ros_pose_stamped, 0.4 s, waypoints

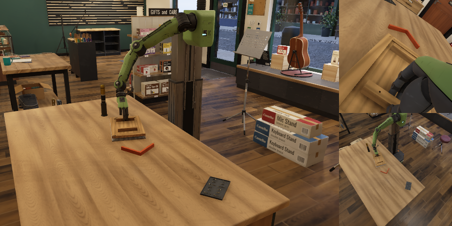R 99 -614 52, 3 0 -100, 96 -29 2, 11, tips 15 33 124, 23 60 125, 6 60 126, -10 43 56. Base. Camera 1807 -1291 750, -81 48 -34, 51 86 1
pose: {position: {x: 0.0990, y: -0.6140, z: 0.0520}, orientation: {x: 0.804, y: 0.595, z: 0.009, w: 0.009}}
gripper: {position: 0.0113}
thumb: {thumb_x: 0.0146, thumb_y: 0.0334, thumb_z: 0.1245}
index: {index_x: 0.0233, index_y: 0.0598, index_z: 0.1250}
middle: {middle_x: 0.0060, middle_y: 0.0596, middle_z: 0.1259}
ring: {ring_x: -0.0103, ring_y: 0.0429, ring_z: 0.0556}
base: {forward: 0.0000, left: 0.0000, turn_left: 0.000}

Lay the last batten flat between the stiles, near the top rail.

pose: {position: {x: 0.0997, y: -0.6141, z: 0.0488}, orientation: {x: 0.804, y: 0.595, z: 0.009, w: 0.013}}
gripper: {position: 0.0000}
thumb: {thumb_x: 0.0153, thumb_y: 0.0463, thumb_z: 0.1206}
index: {index_x: 0.0223, index_y: 0.0536, index_z: 0.1230}
middle: {middle_x: 0.0062, middle_y: 0.0533, middle_z: 0.1236}
ring: {ring_x: -0.0102, ring_y: 0.0420, ring_z: 0.0563}
base: {forward: 0.0002, left: 0.0000, turn_left: 0.000}
